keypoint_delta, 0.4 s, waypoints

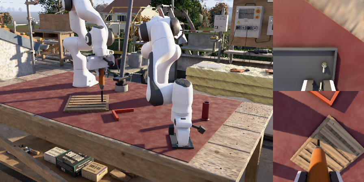R -215 370 1665, 4 100 -4, -68 0 -73, 34. L 198 566 1116, 0 100 0, -2 0 -100, 16. Camera 1341, 0 28 96, 100 -1 0

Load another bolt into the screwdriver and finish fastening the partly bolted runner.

R499509499495500493508500507 L500500500
